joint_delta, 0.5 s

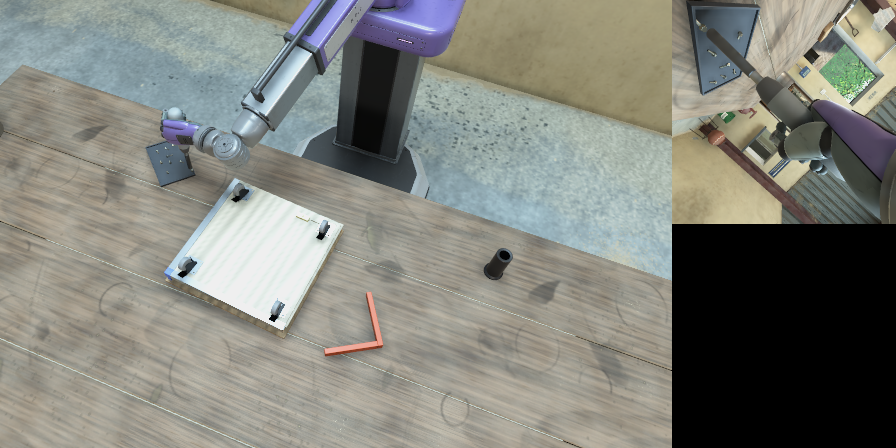R joints 15 70 165 -83 -87 13, 549 -364 168, -78 -62 -4, 62 -77 -17, 0, tips 35 65 102, 18 32 74, 6 29 74, -8 26 69, -19 27 71. Torso joints 690. Base. Camera 1275 283 1107, -51 -14 -85, -35 94 5

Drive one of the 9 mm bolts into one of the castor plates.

R506486456445647505501t499502499i501499499m500500501r499503484l503500479
